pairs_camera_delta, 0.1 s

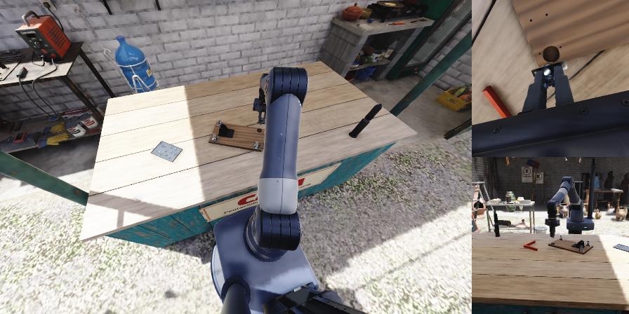R 147 -210 889, 0 56 83, -97 -19 13, 13. Base. Camera 1469, 0 -57 -82

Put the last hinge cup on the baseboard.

position x=+0 y=+2 z=+1 rotation rx=+0.1 ry=+0.1 rz=+0.1 grip=-13 | base forward=+0 left=+0 turn_left=+0.0
